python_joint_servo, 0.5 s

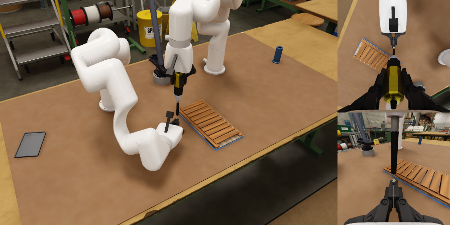R joints -21 48 18 100 37 99 -149, 440 -185 86, -63 75 -17, 76 64 0, 2. L joints 40 30 19 67 -9 85 7, 423 -159 295, -2 0 -100, -78 -63 1, 33. Camera 1213 -668 900, -67 39 -64, 51 86 -1
right.servo_j([-0.361, 0.833, 0.312, 1.743, 0.647, 1.722, -2.602])
right.gripper.move(0.002)
left.servo_j([0.706, 0.523, 0.338, 1.164, -0.158, 1.492, 0.123])
left.gripper.move(0.033)

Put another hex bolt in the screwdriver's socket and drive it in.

right.servo_j([-0.356, 0.806, 0.318, 1.787, 0.658, 1.696, -2.607])
right.gripper.move(0.000)
left.servo_j([0.707, 0.523, 0.338, 1.161, -0.158, 1.494, 0.123])
left.gripper.move(0.000)
